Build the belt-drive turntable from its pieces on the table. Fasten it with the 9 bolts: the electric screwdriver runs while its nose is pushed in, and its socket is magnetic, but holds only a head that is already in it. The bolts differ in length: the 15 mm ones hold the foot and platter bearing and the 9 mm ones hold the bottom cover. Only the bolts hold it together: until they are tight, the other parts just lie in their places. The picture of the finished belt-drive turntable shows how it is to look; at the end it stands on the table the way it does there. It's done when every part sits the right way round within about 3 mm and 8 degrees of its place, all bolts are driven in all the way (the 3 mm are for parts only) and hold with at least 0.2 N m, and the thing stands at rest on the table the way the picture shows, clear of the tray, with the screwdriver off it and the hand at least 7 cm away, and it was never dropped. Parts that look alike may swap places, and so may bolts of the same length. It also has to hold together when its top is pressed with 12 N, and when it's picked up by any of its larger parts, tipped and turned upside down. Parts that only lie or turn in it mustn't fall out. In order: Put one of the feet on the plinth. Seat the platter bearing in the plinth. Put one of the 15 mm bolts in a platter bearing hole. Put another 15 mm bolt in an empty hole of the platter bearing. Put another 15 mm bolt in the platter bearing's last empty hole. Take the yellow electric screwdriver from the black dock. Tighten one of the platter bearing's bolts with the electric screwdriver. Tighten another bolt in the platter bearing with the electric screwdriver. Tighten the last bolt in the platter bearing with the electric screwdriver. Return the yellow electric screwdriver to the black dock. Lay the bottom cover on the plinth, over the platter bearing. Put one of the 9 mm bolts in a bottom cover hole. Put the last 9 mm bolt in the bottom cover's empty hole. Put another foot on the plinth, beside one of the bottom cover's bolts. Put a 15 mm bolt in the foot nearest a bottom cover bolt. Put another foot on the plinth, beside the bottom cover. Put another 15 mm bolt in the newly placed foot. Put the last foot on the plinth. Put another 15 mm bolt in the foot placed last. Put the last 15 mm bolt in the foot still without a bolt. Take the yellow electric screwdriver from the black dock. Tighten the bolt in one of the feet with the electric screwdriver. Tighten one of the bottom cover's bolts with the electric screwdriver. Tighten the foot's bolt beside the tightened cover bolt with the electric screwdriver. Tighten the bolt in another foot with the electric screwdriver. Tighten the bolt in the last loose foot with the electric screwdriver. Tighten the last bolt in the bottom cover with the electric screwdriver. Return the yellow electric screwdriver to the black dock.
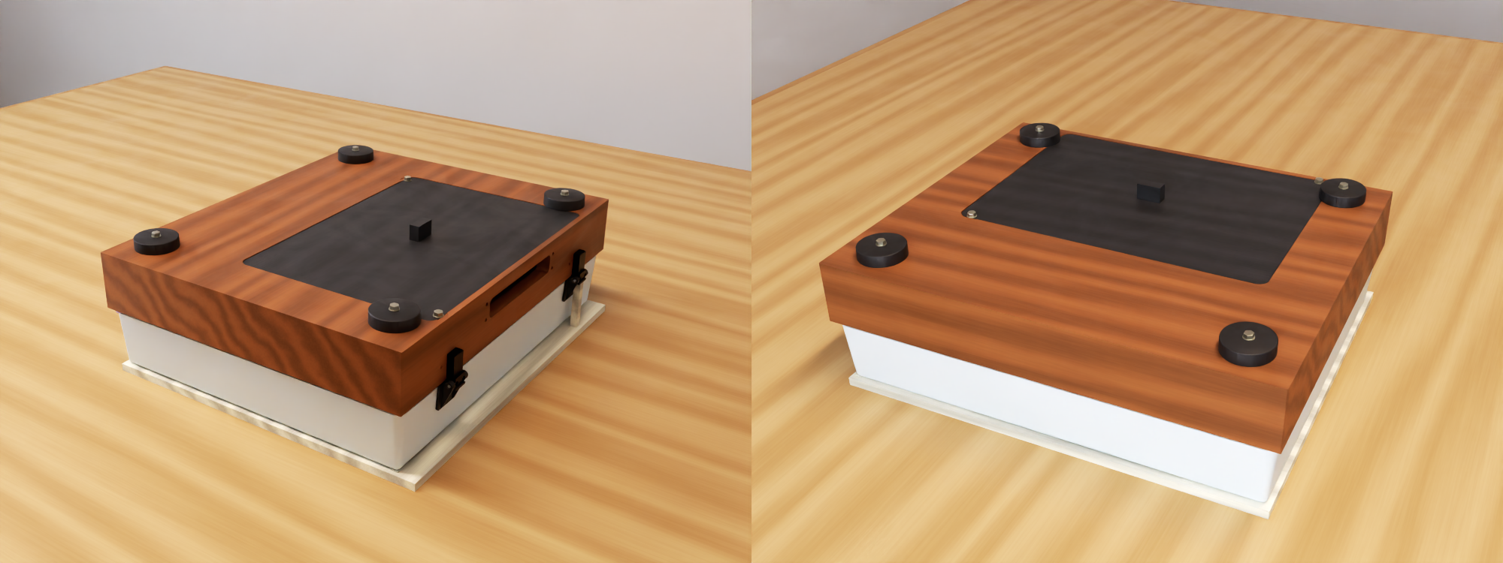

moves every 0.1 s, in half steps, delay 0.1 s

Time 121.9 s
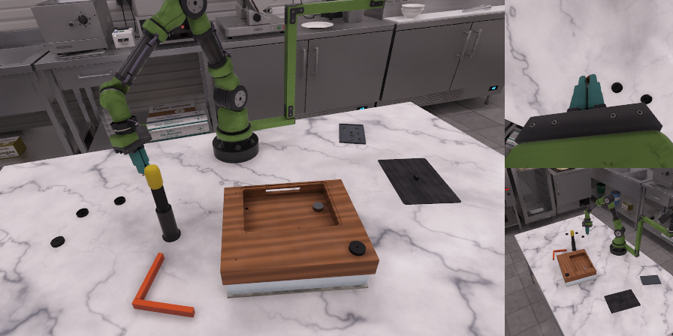C536 R416624423516598490449499414007e458520464

R579484459480498466500
R579486463480498466500
R575486468480500466500
R570486469481500464500
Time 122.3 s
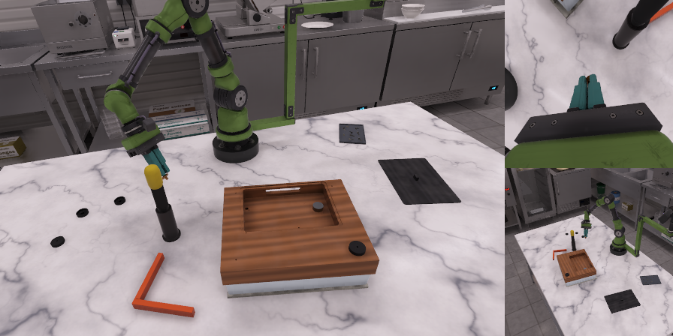C536 R433620414540589477450499413007e459520463

R567486469480498466500
R564486470480498466500e491508479
R562486469480500466500
R561488463480500466500
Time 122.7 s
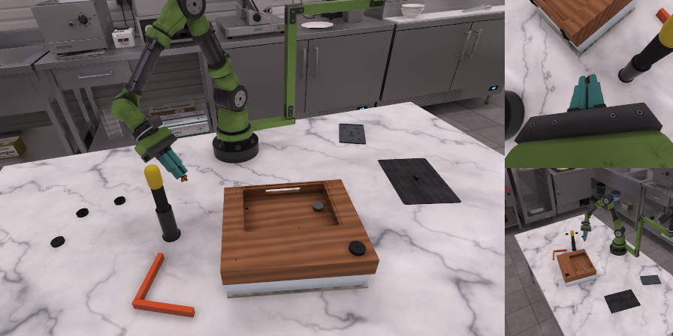C536 R446618408558574467451499413007e457521461

R561490458480500466500
R563492454481498464500
R564492453483498465500
R564492450482500467500
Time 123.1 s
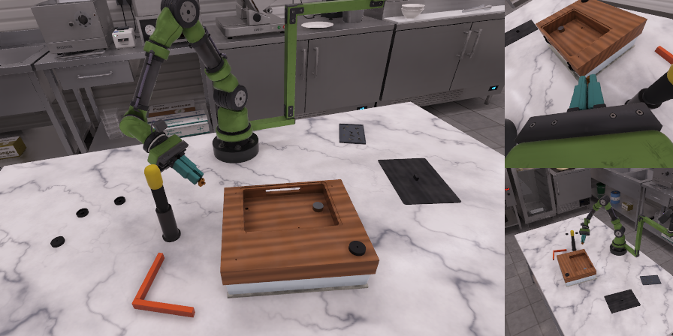C536 R459615400574552458451500413007e453525454

R562496449480500466500
R558500448480500466500
R551502453482500467500
R543506462484500471500
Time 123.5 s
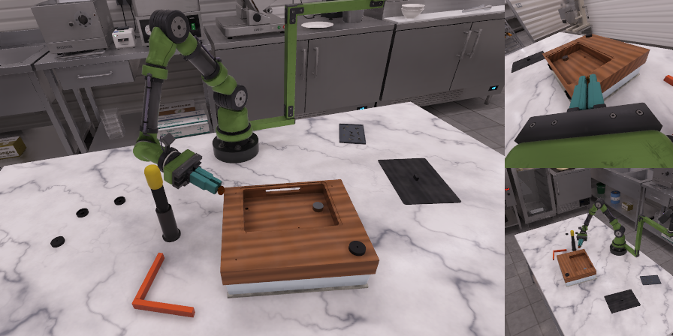C536 R473614389585526454452500412007e446533445

R528514476488500479500
R514520488494500488500
R505520496
R501516498498500499500
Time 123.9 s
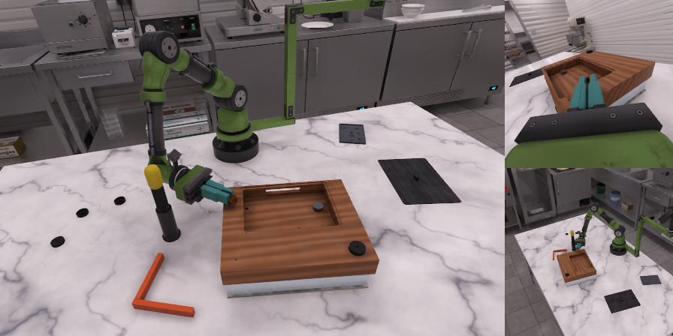C536 R481617382588504452452500412007e441542437

hold
hold
R500502500
hold
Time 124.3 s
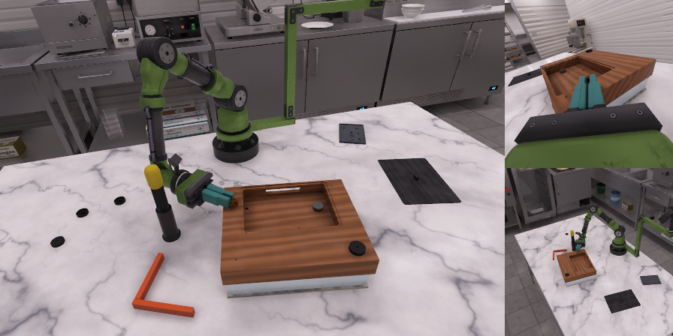C536 R481619381588503452452500412007e439544435

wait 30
R500502500502500501524
hold
hold
hold
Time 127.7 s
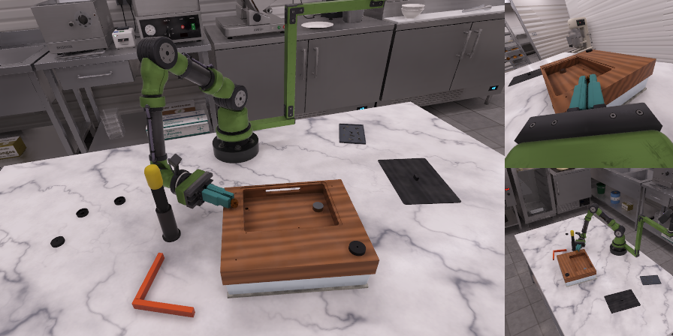C536 R481619381588503452452500412009e440544435

hold
hold
hold
R500500500502500504500
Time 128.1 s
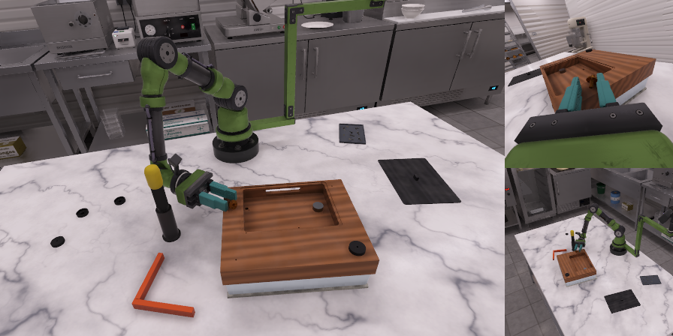C536 R481619381588503452452500412031e440544435

R500498500504500508500
R500498500508500516500
R500496500512500524500
R503496500516498529500
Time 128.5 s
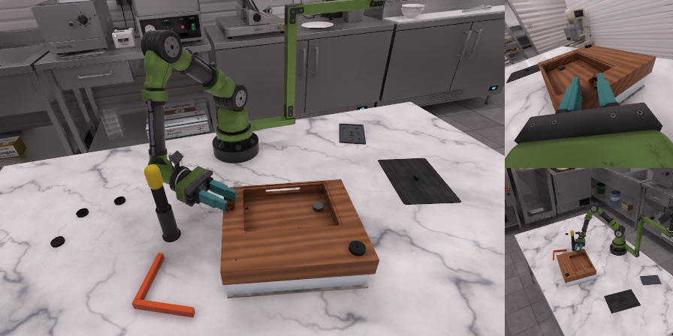C536 R481618381587513452452500412031e443541437

R504496498518500530500
R504498498516500532500
R502498497518500533500
R502498497518500533500
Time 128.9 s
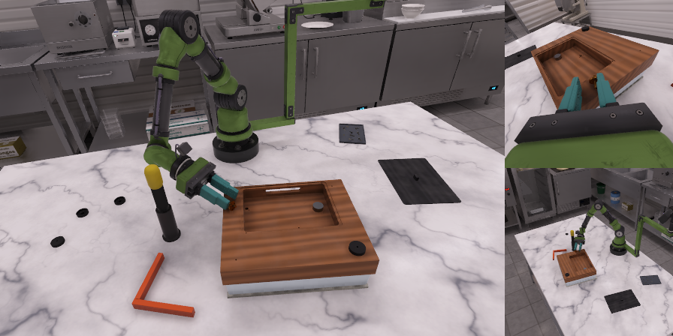C536 R482618381582535455452500412031e454531442

R502498497518500533500
R503498500518500533500
R503498500518500533500
R504498498518500533500
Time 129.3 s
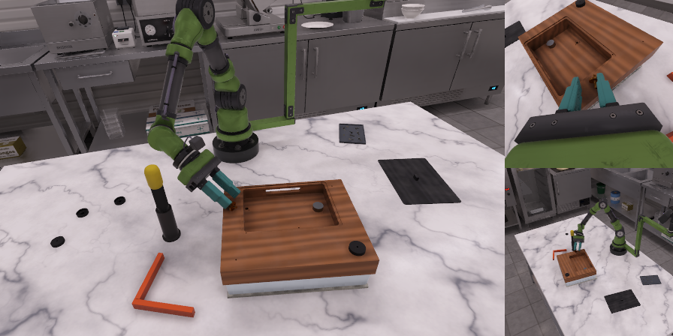C536 R482617381569562463452500412031e464525448

R504498498518500533500
R503500500518500533500
R503500500518500533500
R504500498518500533500
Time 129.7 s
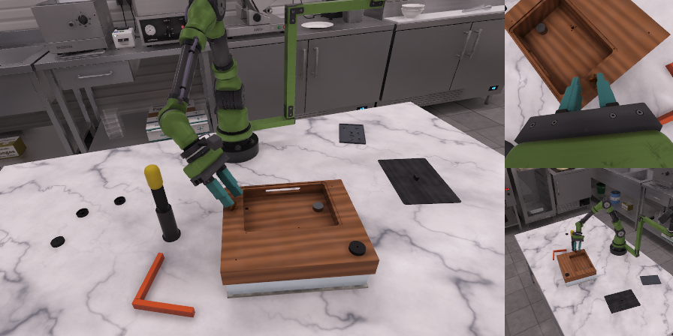C536 R483617380554579471453500412031e471521453

R504500498518500533500
R504502498518500533500
R504502498518500533500
R502502497518502533500
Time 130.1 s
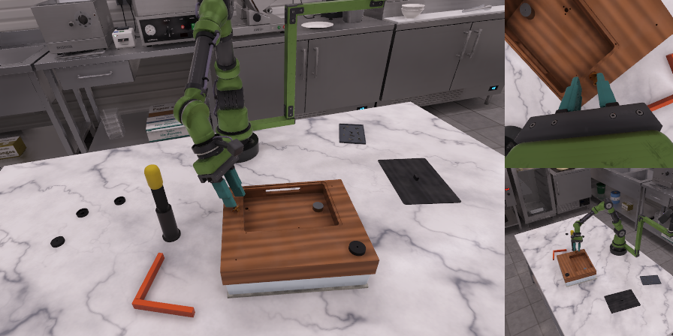C536 R484617380533593482453500412031e477521454

R504500498516502532500
R503502500518500533500
R501504498517500535500
R501504498517500535500
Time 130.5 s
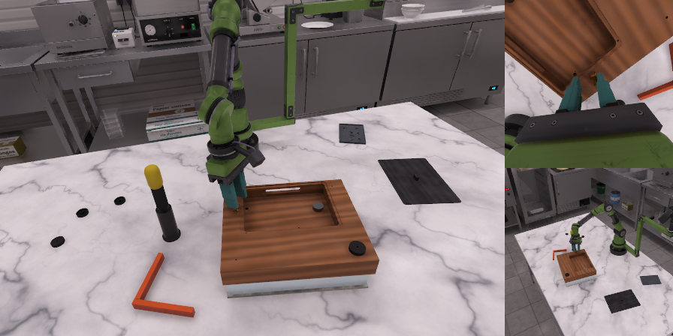C536 R485617379507600497452500412031e484523450

R503504500518500533500
R503506500518500533500
R502508501518500533500
R503510502519500531500
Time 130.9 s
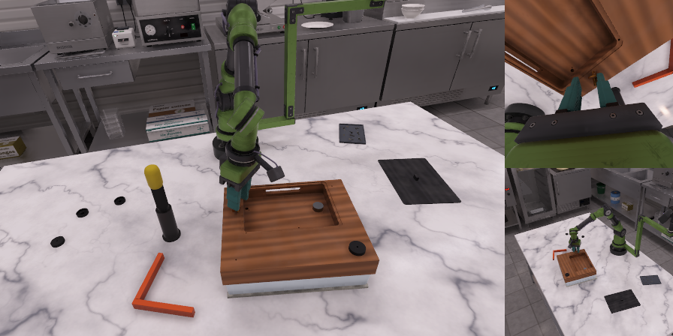C536 R485617379482598508452498412031e492527445

R504512505521500532500
R501514506520500530500
R500514507520500527500
R499516509516502522500
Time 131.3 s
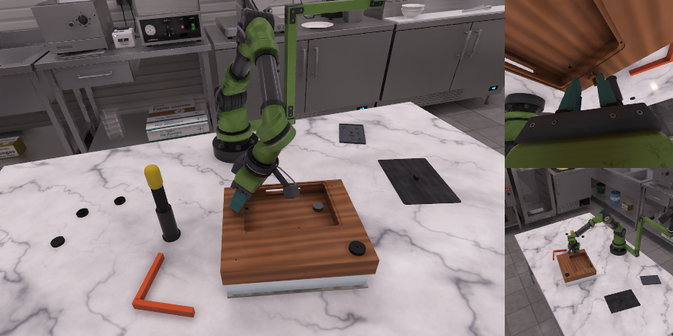C536 R486618378462591518453498412031e500534439

R499516509514502515500
R496516509511502508500
R499502502505500504500
hold
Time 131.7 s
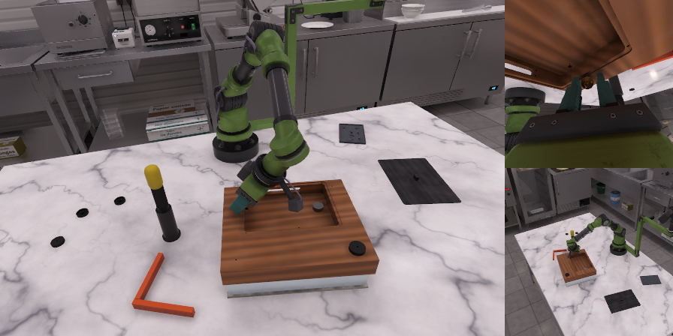C536 R485620379451583526452499412031e505539434

hold
R500502500
hold
hold
hold
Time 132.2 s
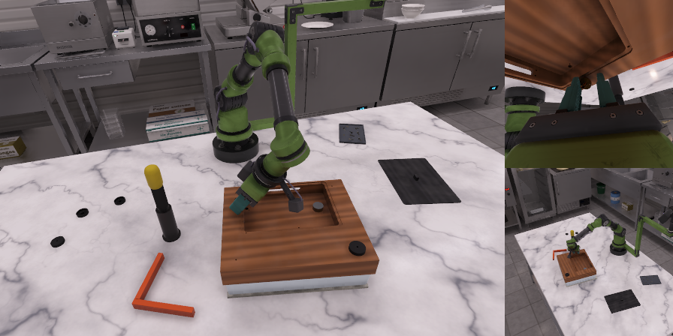C536 R485620379451583526452500412031e505540434

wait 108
R500500500500500500507
hold
hold
hold
hold
hold
R500500500501498498500
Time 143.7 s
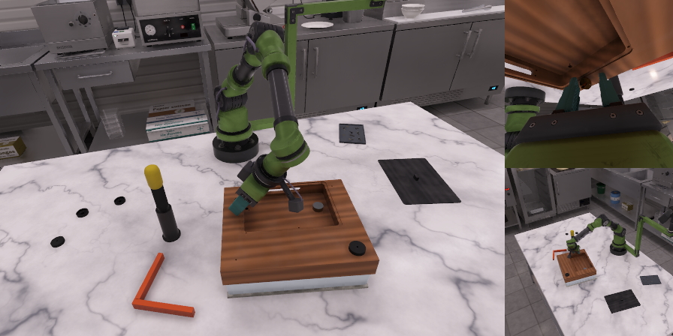C536 R485620379451583526452500412038e505540434

R499498502504492495500
R499498502508486493500
R500498500509482491500
R500496500510478490500
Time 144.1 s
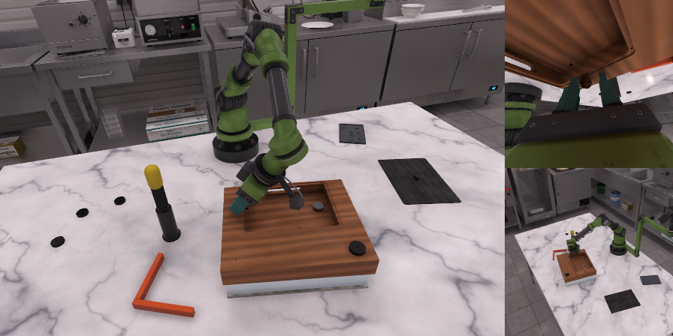C536 R485620379452584526457504410038e505539435

R499494502512476487500
R499496502512474487500
R498496503513472485500
R498496503513472485500
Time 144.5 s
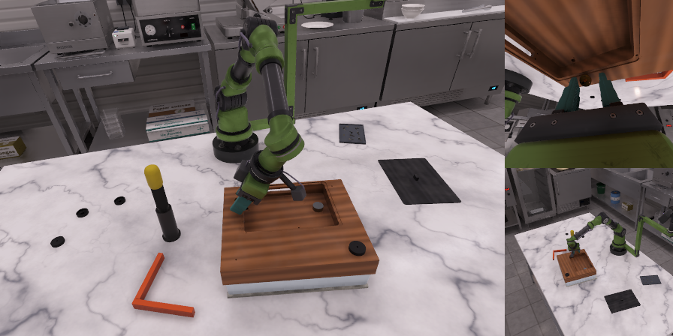C536 R485619379455586525474514404038e502537435

R499496502513472485500
R502496501513472485500
R500496503512474487500
R499496502511476488500
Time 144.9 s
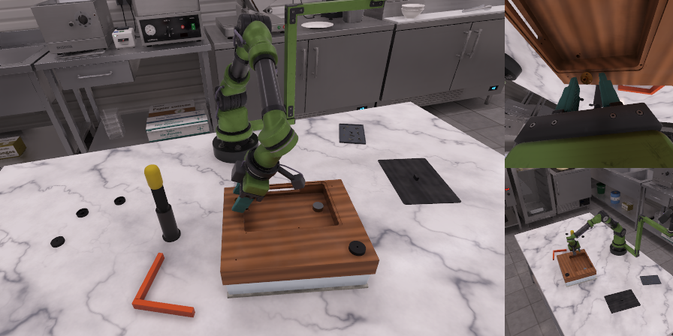C536 R485618380460589524500526404038e499535436

R499496502511478488500
R500498500510480490500
R500498500507484490500
R500498500505488494500
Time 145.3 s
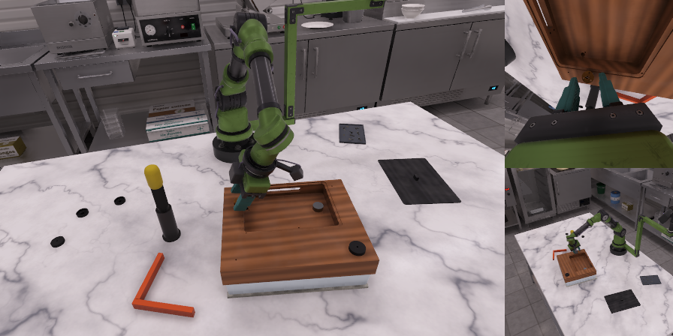C536 R485617380463590525517533407038e496534436

hold
hold
hold
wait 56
R497502500498502499500
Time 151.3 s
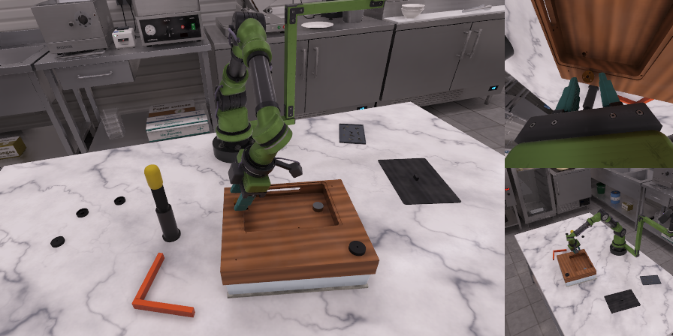C536 R485617380464590525521534408038e496534436

R496504502
R498506503
hold
hold
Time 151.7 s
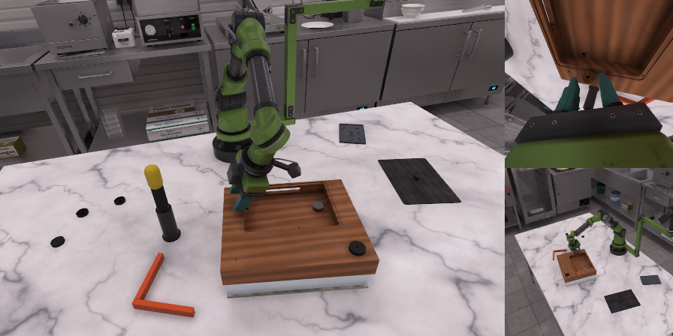C536 R484618381465590525520533408038e495533437

hold
R500500500500500500495
hold
R500500500500500500495
R500500500500500500495
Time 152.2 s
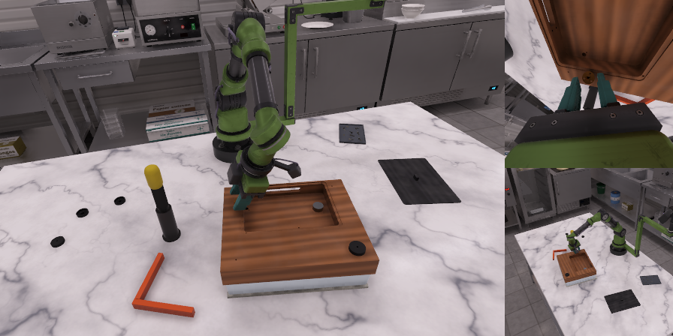C536 R485618381465590525520533408033e495533437

hold
R500500500500500500495
hold
R500500500500500500495
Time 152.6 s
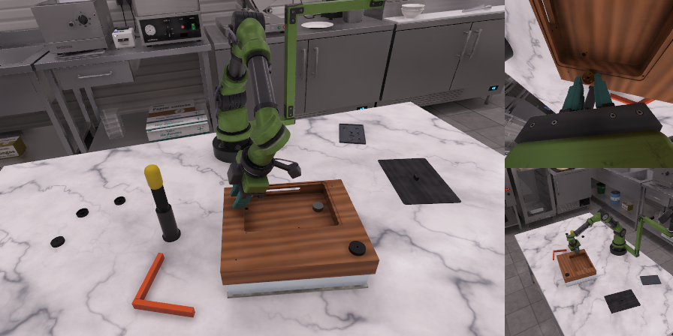C536 R485618381465590525520533408023e495533437

hold
R500500500500500500495
hold
R500500500500500500496
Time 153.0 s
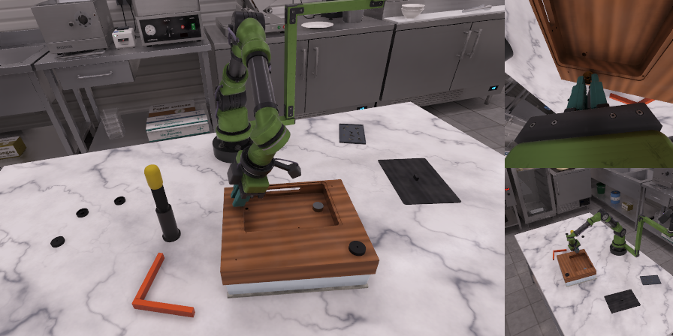C536 R485618381465590525520533408013e495533437

hold
R500500500500500500497
hold
hold
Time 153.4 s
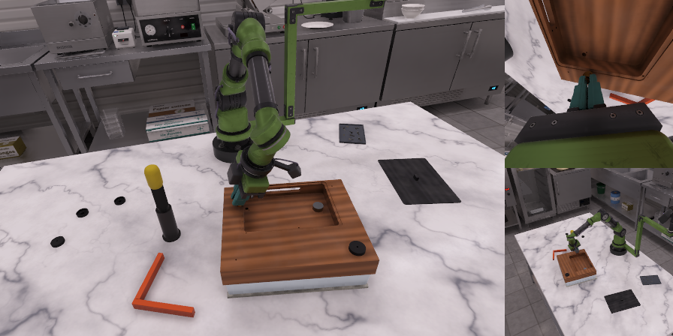C536 R485618381465590525521533408006e495533437

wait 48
R500490500500498500500
R500472500500494500500
R500452500500482500500
R500436500499466502500
R500434500496456505500
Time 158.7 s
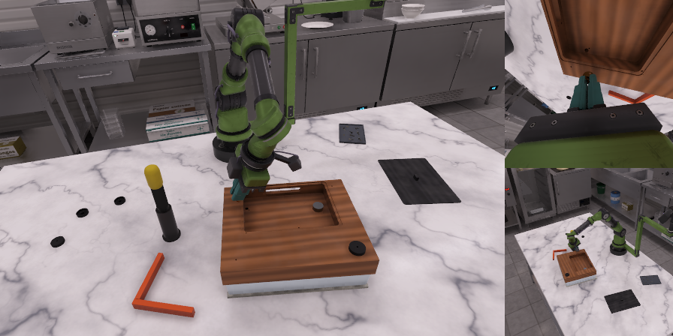C536 R484612381464590522526533409006e495531439

R498436499494454508500
R497442498490456510500
R497448498486458512500
R498452499485460511500
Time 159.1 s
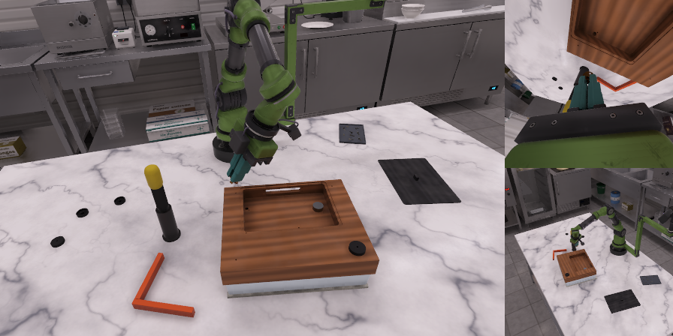C536 R484599380455589505552531421006e493524450

R500452500485460511500
R497452500483462510500
R496452502484462508500
R494454501483462507500
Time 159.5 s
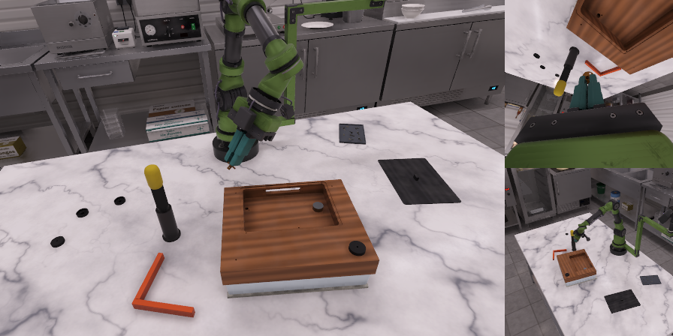C536 R484590380450585483570528434006e488519463

R496458499483462507500
R496460499482462504500
R496460499482462504500
R497464500480464503500
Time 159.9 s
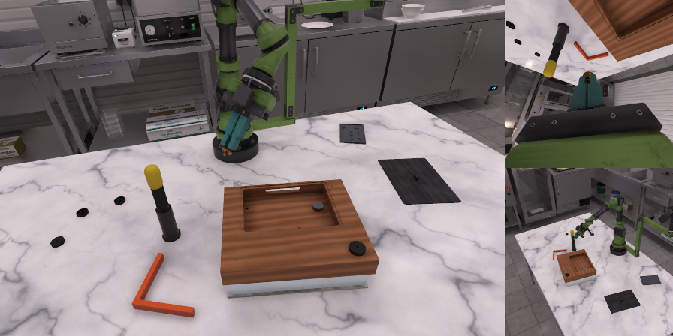C536 R483580380454578458584524452006e480515476

R496468502482464501500
R495474504481464499500
R496482505481464499500
R498496503482466497500
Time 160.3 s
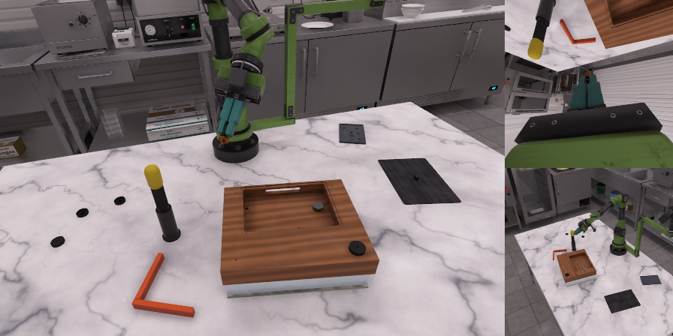C536 R482572381470569435595520477006e471515489

R498508503482466497500
R498516503484468495500
R499520504485472497500
R499522502488474496500
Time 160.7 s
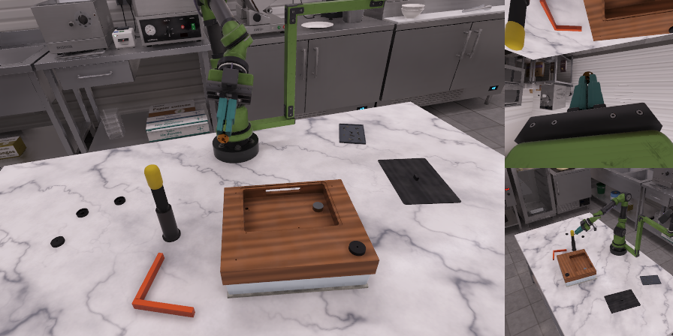C536 R481573381489560421599516499006e465517498

R500524500488476496500
R500524500489478495500
R500522500489480495500
R501522498491480496500
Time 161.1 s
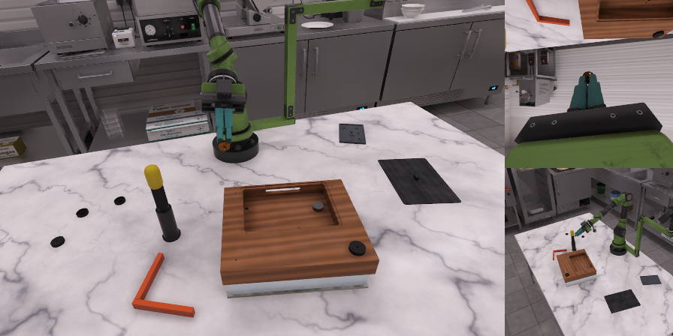C536 R481578382505553415598514515006e464518501

R503524500492480494500
R503524500492478494500
R500524500489478495500
R500526500490480493500
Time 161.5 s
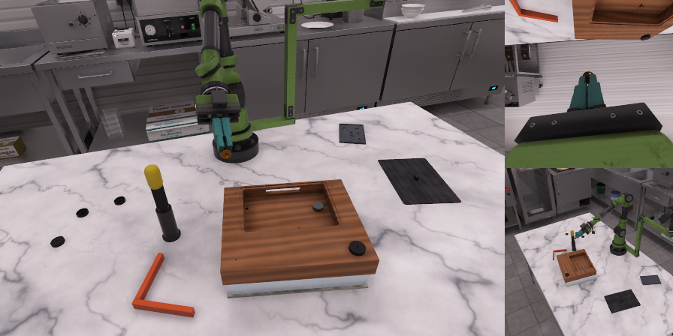C536 R481583382520547414595512528006e471517498

R499526502490480493500
R500526503490478493500
R502526501490478493500
R500528500491478491500
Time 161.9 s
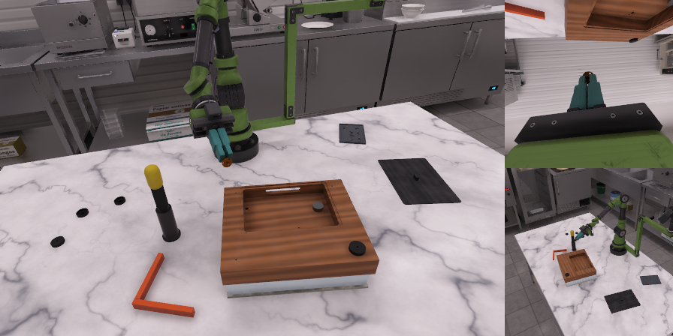C536 R481588382535539415590510542006e473515488

R500528500491478491500
R501528498491478491500
R500530497491478489500
R501532498491478489500
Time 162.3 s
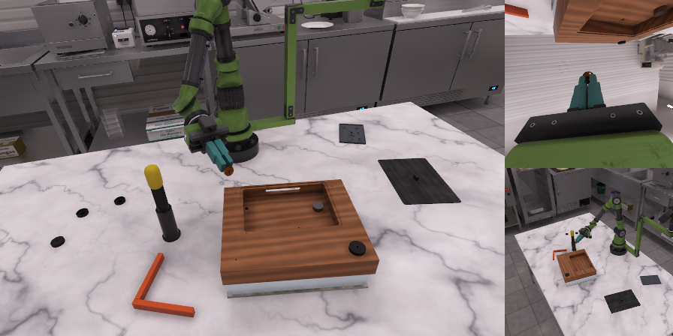C536 R481594382549532419584508554006e475516471

R500534500491476489500
R503538500491476486500
R503544500490478483500
R503550500490482483500
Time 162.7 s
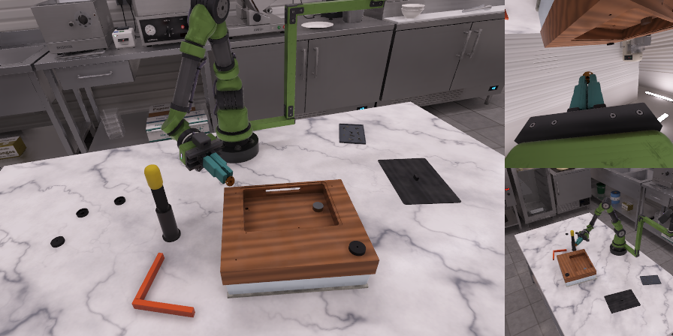C536 R481602381566521428573504568006e472523449

R501556498490486480500
R501554498490490483500
R500544500494496488500
R499532502496500495500
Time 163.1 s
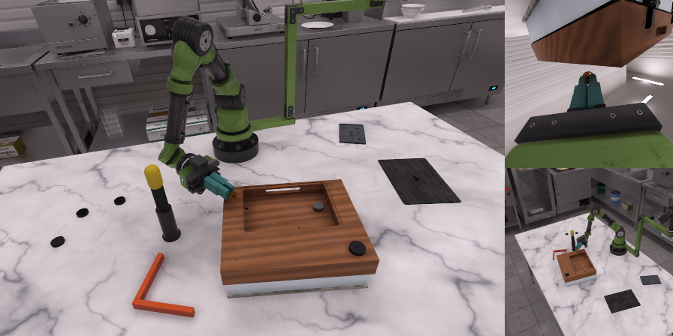C536 R481612381575508434566501575006e462537431

R499522502
R500512500500500500500
hold
hold
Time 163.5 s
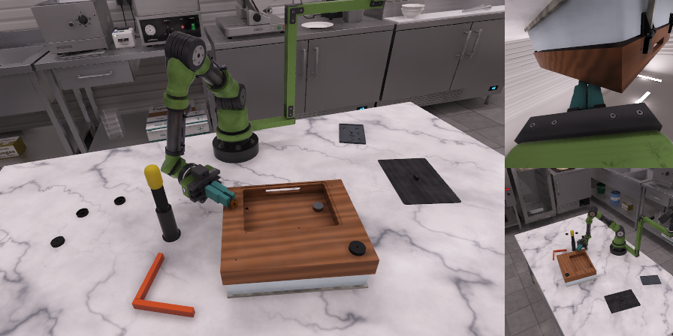C536 R481618381576503435565500576006e459542427

hold
hold
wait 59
R500502500500500500504
hold
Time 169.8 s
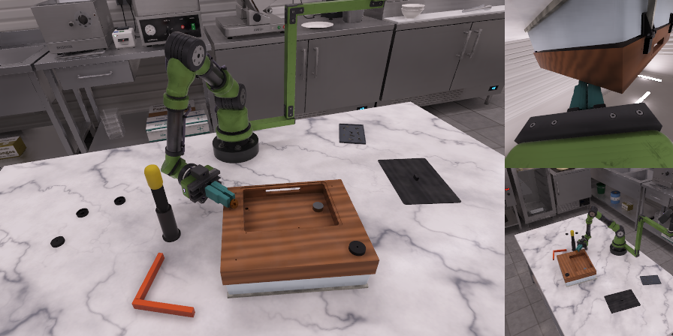C536 R481618381576503435565500576006e459542427

hold
hold
hold
hold
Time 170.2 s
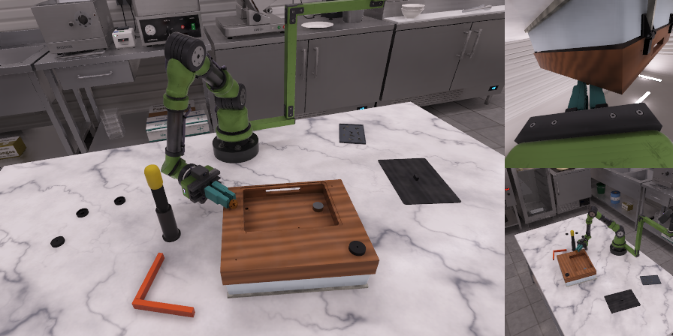C536 R481619381576503435565500576010e459542427

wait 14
R500500500500500500534
hold
hold
hold
hold
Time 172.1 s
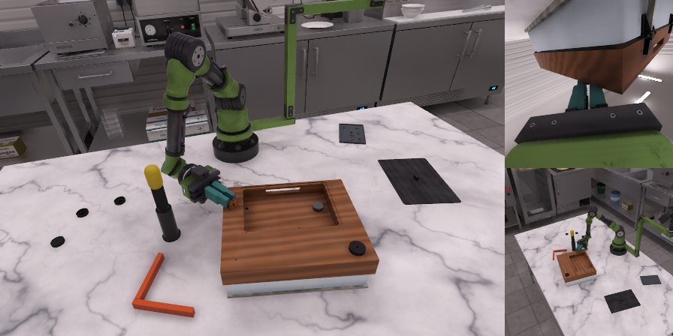C536 R481619381576503435565500576010e459542427

hold
hold
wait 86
R500500500502500501500
R500498500505500506500
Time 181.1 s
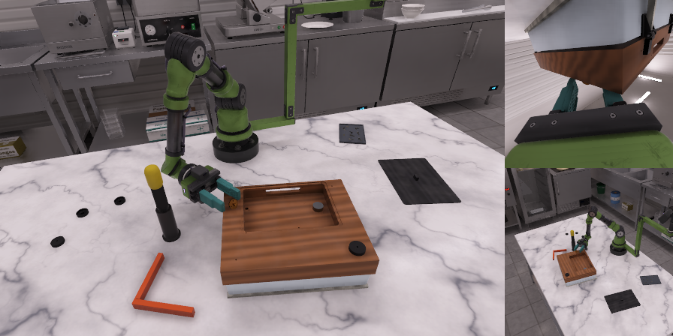C536 R481619381576503435565500576044e459542427

R502498501509500511500
R503498500515500516500
R501498498519500521500
R502496497523500526500
